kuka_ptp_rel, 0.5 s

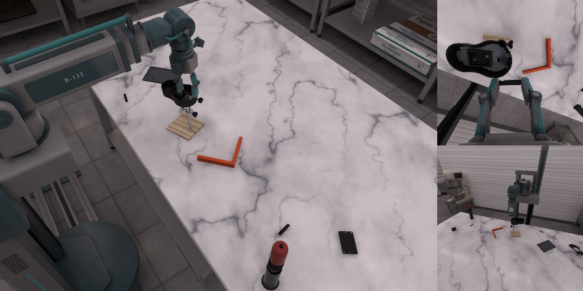R joints 3 94 15 15 -2 -93 147, 542 -37 230, 2 -4 -100, 49 -87 4, 42. Torso joints 691. Base. Camera 136 -810 972, 36 54 -76, 83 -56 0

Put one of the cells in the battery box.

PTP_REL {A1 -4.64, A2 -2.70, A3 -2.6, A4 -2.6, A5 1.43, A6 2.52, A7 9.49}
GRIP(37.4)
